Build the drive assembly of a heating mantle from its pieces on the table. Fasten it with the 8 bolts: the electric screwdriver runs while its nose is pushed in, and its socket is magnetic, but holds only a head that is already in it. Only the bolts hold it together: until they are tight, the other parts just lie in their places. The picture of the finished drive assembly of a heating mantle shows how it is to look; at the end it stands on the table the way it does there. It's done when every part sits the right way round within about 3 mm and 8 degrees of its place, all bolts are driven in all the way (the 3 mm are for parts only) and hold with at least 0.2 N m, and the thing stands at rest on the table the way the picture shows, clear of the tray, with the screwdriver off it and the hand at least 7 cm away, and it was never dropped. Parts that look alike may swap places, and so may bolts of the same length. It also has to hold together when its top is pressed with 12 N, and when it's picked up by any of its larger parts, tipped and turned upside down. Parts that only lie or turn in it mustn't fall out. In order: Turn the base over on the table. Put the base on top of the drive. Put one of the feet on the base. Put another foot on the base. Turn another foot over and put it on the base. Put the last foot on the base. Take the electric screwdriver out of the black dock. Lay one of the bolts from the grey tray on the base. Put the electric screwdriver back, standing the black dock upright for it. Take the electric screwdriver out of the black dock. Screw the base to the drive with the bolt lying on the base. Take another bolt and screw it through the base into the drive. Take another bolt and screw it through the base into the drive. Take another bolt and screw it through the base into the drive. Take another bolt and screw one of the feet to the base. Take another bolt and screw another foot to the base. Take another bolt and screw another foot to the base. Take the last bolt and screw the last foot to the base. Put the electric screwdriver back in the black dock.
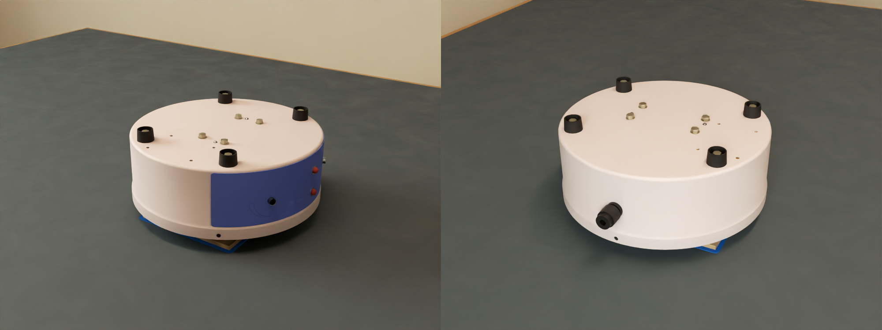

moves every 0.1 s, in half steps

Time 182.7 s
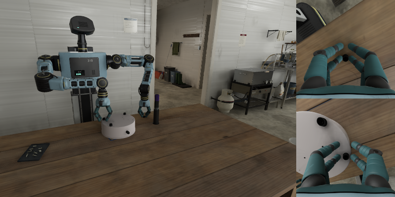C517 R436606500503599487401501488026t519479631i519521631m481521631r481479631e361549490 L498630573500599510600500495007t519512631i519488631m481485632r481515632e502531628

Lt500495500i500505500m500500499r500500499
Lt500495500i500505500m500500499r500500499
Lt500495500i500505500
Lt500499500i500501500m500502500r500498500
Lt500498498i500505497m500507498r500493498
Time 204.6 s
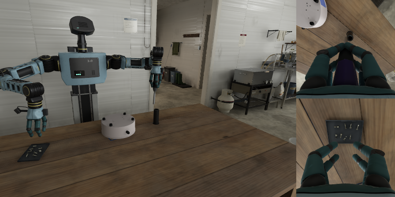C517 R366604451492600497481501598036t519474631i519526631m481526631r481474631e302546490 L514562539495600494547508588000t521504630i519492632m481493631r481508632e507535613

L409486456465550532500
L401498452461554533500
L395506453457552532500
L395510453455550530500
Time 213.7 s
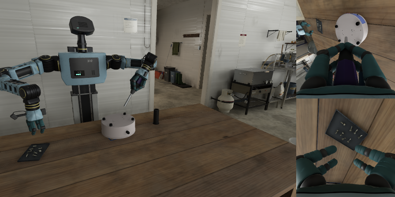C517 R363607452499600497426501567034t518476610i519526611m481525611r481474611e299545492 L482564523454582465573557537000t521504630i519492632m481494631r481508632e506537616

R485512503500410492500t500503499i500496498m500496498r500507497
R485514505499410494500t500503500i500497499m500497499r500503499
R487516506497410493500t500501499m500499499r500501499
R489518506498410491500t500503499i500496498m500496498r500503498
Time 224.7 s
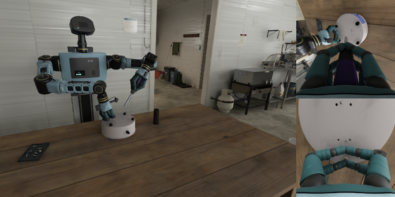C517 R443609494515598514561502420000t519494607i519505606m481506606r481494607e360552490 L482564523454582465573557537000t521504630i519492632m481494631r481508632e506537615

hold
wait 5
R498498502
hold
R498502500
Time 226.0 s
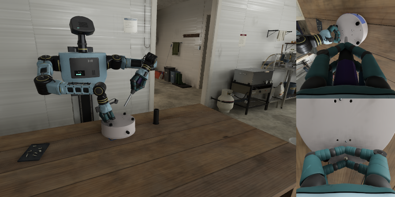C517 R443611494515598513560501420000t519493607i519505606m481506606r481494607e359553490 L482564523454582465573557537000t521504630i519492632m481494631r481508632e506537615

Rt500492502i500509503m500508503r500492502
R498500502t500494502m500509503r500491503
Rm500505502r500495502
hold
hold
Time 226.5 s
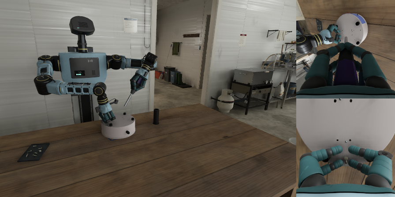C517 R443611494515598513560501420011t519486609i519513609m481514609r481486609e359553490 L482564523454582465573557537000t521504630i519492632m481494631r481508632e506537615

R491496496
R480496490
R469494482
R463496479
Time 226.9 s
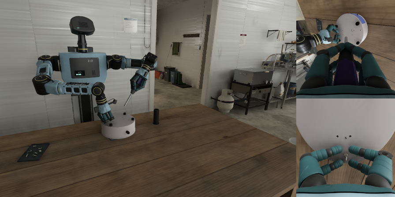C517 R441611493515598513560501420011t519486609i519514609m481514609r481486609e357553489 L482564523454582465573557537000t521504630i519492632m481494631r481508632e506537615

R466500477
R473506482
R482508490
hold
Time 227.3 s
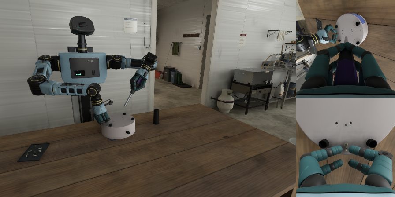C517 R436611489516598513560501420011t519486609i519514609m481514609r481486609e352553488 L482564523454582465573557537000t521504630i519492632m481494631r481508632e506537615

hold
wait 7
Rt500501500m500499500r500501500
R498502500500504500500
R498504500500506500500
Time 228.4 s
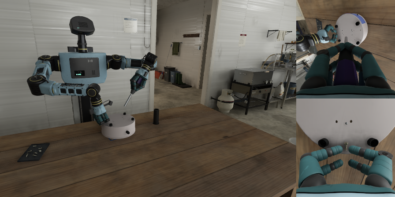C517 R436612489515598513560501420011t519487609i519514609m481513609r481487609e352553488 L482564523454582465573557537000t521504630i519492632m481494631r481508632e506537615

R498508500500506500500
R498508502
R498506502
hold
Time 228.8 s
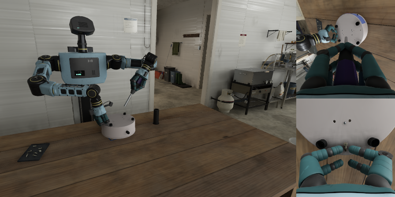C517 R436613489516598513558501418010t519488609i519514609m481513609r481487609e352554488 L482564523454582465573557537000t521504630i519492632m481494631r481508632e506537615

Ri500499500
Rt500505500i500495500m500495500r500505500
hold
Rm500495500r500505500
Rt500504501i500496501m500495500r500505500
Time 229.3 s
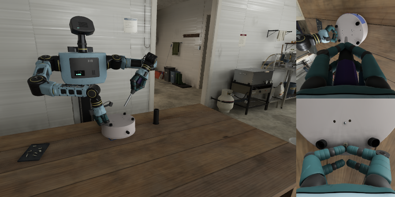C517 R436613489516598513558501418001t519492608i519509608m481509609r481491609e352554488 L482564523454582465573557537000t521504630i519492632m481494631r481508632e506537615

R498498502t500504501i500496501m500495500r500505500
Ri500496501
Rt500500499i500499499m500498498r500502498
Rt500501498i500497497m500497496r500504496
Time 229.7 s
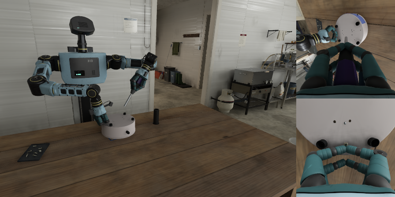C517 R436613489516598513558501418000t519495610i519507610m481506610r481494610e352554488 L482564523454582465573557537000t521504630i519492632m481494631r481508632e506537615

hold
Rt500503499i500496498m500495497r500505497
Rr500505497e502490498
Rm500494497
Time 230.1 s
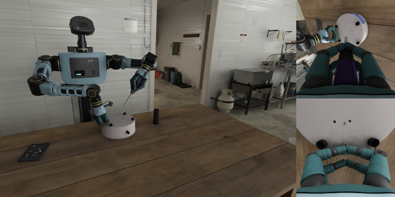C517 R436613489516598513558501419000t519495608i519506608m481506609r481494609e352553488 L482564523454582465573557537000t521504630i519492632m481494631r481508632e506537615

Rt500503498i500495497r500506496
hold
Rm500494496
Rr500507496
Rt500504497i500494496m500493495r500507495
Ri500493495r500508494
Rm500492494
Rt500505496i500492494m500491493r500509493
hold
Ri500491494m500490493r500510492
Rt500506496i500490493m500490492
Rt500506495m500489491r500511491
Rt500507495i500489492
Ri500489491m500488490r500512490
R498492500502500498500t500507494i500488491 L491496496
R498478500503500494500t500508494m500487490r500513489 L480494490
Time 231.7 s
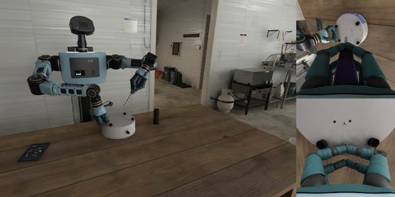C517 R436613489516598513558502419000t519495608i519506608m481505609r481495609e352552487 L482564523454582465573557537000t521504630i519492632m481494631r481508632e506537615

R502468502511500486500t500508493i500487490m500487489r500514488 L465492481498500502500
R505468505519498473500i500487489 L452490472
R511474508528498463500t500509492m500486488r500514487 L443490469496498501500
R514480513531498457500i500486488m500486487r500515487 L441492466
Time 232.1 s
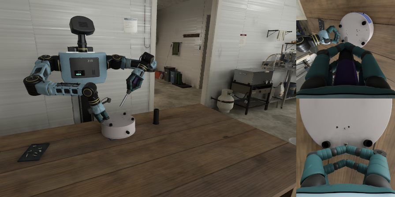C517 R438608490529593523559502419000t519495609i519506608m481505609r481495609e347554486 L475563518454581464573558537000t521504630i519492632m481495631r481508632e507540610

R515482515534498454500i500486487m500485487r500515486 L443496467
R517482518534498452500t500510491i500485486m500485486r500516485 L449500470498500502500
R517482518534498454500 L458504475
R517482516531500455500 L469510484
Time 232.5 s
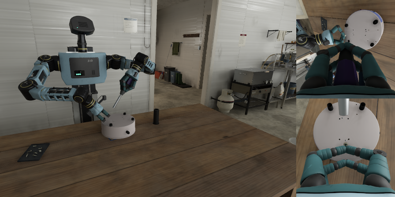C517 R441606492549578539560502420000t519495609i519506608m481505609r481495609e339561488 L467563513454580462572559536000t521503630i519492632m481495631r481508631e507543603

R515486515528500461500 L481510492
R512488512520500469500 L490506498
R507492507512500480500
R501496504506500491500
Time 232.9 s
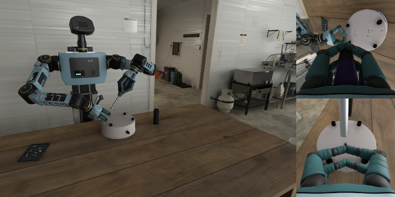C517 R445603495565558550561501421000t519495609i519506608m481505609r481495609e337567492 L464565511453580462572559536000t521503630i519492632m481495631r481508631e506544602

hold
Ri500485487
hold
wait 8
L498502500
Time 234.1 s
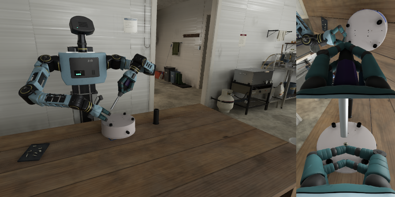C517 R445603495565557550561501420000t519495609i519506608m481505609r481495609e336568492 L464565511453580462572559536000t521503630i519492632m481495631r481508631e506544602

L499510496
L495516493
L491516494
R498498502 L493512497493510495500
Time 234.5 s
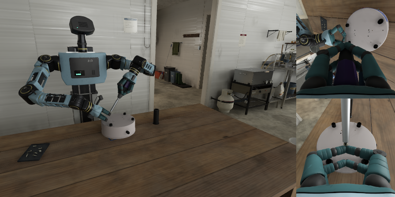C517 R445603495565557550561501420000t519495609i519506608m481505609r481495609e336568492 L464568509453580462572559536000t521503630i519492632m481495631r481508631e506545601

L496506501486522489500
L496502501480534486500
L495500503479538484500
L496498501479538484500
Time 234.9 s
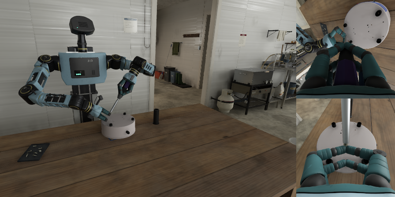C517 R445603495565557550561501420000t519495609i519505608m481505609r481495609e336568492 L464568510453579462582556514000t521503630i519492632m481495631r481508631e506546601

L496496499479538484500
L496498499478538486500
L498498500478538486500
L498500500477538483500
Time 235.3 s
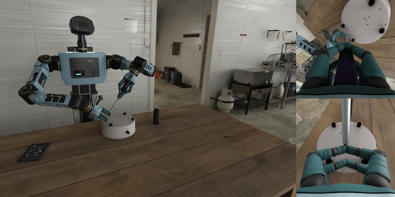C517 R445603495565556550561501420000t519495609i519505608m481505609r481495609e336568492 L464568509451579463587548487000t521503630i519492632m481495631r481508631e506546600

L500500502477538483500
L497500504477538483500
L497500504479538484500
L496498501479538484500
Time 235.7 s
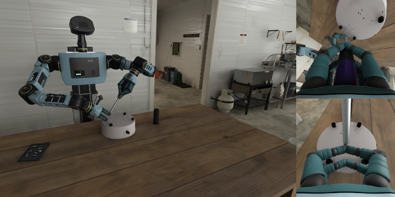C517 R445603495565557550561501420000t519495609i519505608m481505609r481495609e336568492 L464568510450579463585535461000t521503630i519492632m481495631r481508631e506547601

L496498499479538484500
L496496499479538484500
L498498500479538484500
L498498500479538484500
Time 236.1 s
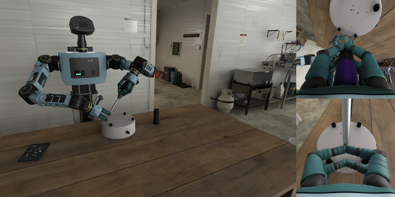C517 R445603495565556550561501420000t519495609i519505608m481505609r481495609e336568492 L464568509450579465576521438000t521503630i519492632m481495631r481508631e506547599

L498498502478538486500
L498498502478538486500
L498498502478538486500
L498498502484528489500
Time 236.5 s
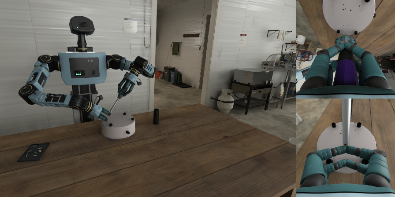C517 R445603495565557550561501420000t519495609i519505608m481505609r481495609e336568492 L465568509448579466560505420000t521503630i519492632m481495631r481508631e505548599

L496500501
L496498501496504497500
hold
L498498502
hold
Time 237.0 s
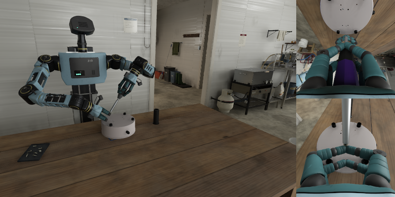C517 R445603495565557550561501420000t519495609i519505608m481505609r481495609e336568492 L465568509449579466557502418000t521503630i519492632m481495631r481508631e505548599

hold
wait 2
Le498512491
hold
hold
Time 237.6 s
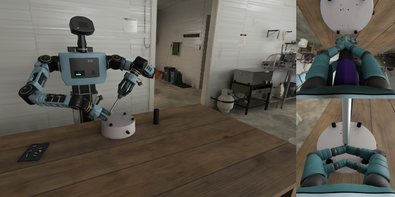C517 R445603495565557550561501421000t519495609i519505608m481505609r481495609e336568492 L465569509449579466557502418000t521503630i519492632m481495631r481508631e505550598

hold
L496498501502496500500
L497500504509484506500
L497500504516472511500
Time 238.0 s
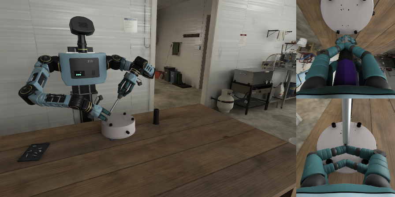C517 R445603495565557550561501421000t519495609i519505608m481505609r481495609e336568492 L465568509449579466559504420000t521503630i519492632m481495631r481508631e505550598

L497500504520464514500
L495498503522462514500
L494496501522462514500
L494496499522462514500
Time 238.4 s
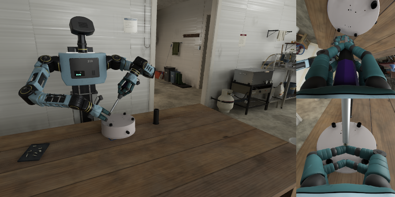C517 R445603495565557550561501421000t519495609i519505608m481505609r481495609e336568492 L464569510449579465575519436000t521503630i519492632m481495631r481508631e505549599

L496496497522462514500
L496498499521462516500
L498500502521462516500
L497500504521462516500
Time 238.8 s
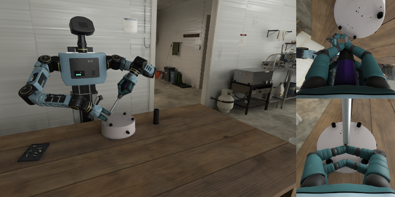C517 R445603495565556550561501421000t519495609i519506608m481505609r481495609e336568492 L464568509450579463584535459000t521503630i519492632m481495631r481508631e506548600

L497500504522462514500
L495498503522462514500
L494498501522462514500
L494498501522462514500
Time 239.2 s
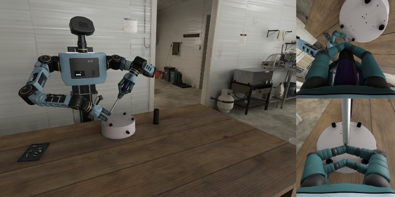C517 R445603495565556550561501421000t519495609i519505608m481505609r481495609e336568492 L464568510451579463587545482000t521503630i519492632m481495631r481508631e506548600

L496498499521462516500
L498496500521462516500
L498498502521462516500
L498498502520466514500
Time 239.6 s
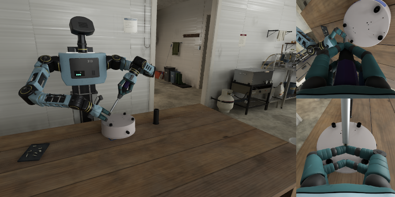C517 R445603495565556550561501420000t519495609i519506608m481505609r481495609e336568492 L464568509452579462582556512000t521503630i519492632m481495631r481508631e506547600

L496498501513476509500
hold
hold
hold
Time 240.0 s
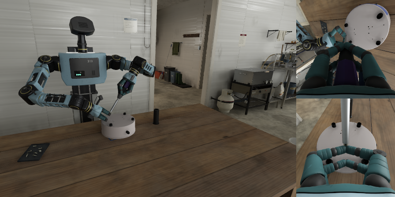C517 R445603495565557550561501420000t519495609i519506608m481505609r481495609e336568492 L463568509453579462578558524000t521503630i519492632m481495631r481508631e506547600

Ri500486487 L498500502
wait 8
L500494502
L502490502
L504486503502496500500
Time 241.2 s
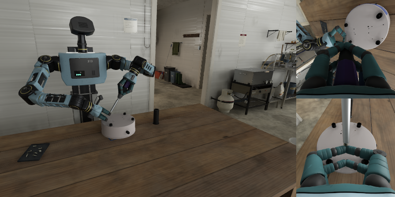C517 R445603495565556550561501421000t519495609i519506608m481505609r481495609e336568492 L464567510453579462578558524000t521503630i519492632m481495631r481508631e506547601

L503488505506488503500
L503488505509482506500
L501490504511480506500
L499492504
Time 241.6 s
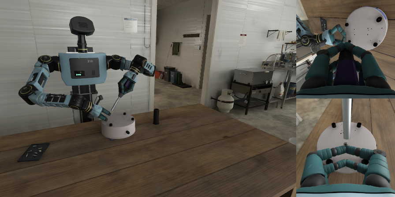C517 R445603495565557550561501421000t519495609i519506608m481505609r481495609e336568492 L465566510454580462573559535000t521503630i519492632m481495631r481508631e506546601

L497494504504492503500
L498496502
hold
hold
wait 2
